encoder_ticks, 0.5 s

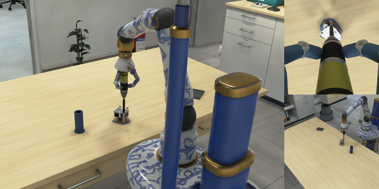R joints 8 16 1 104 0 59 -56, 491 -56 193, 4 0 -100, 67 74 3, 29, tips 0 -23 132, 23 12 132, -17 8 132. Torso joints 455. Base. Camera -744 821 884, 70 -56 -43, -61 -79 3
2143,2224,2055,3227,2053,2714,1414,29,0,-23,132,23,12,132,-17,8,132,455,0,0,2048

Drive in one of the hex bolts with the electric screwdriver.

2144,2229,2056,3232,2055,2706,1411,14,1,-6,121,3,-2,117,-1,1,120,455,0,0,2048
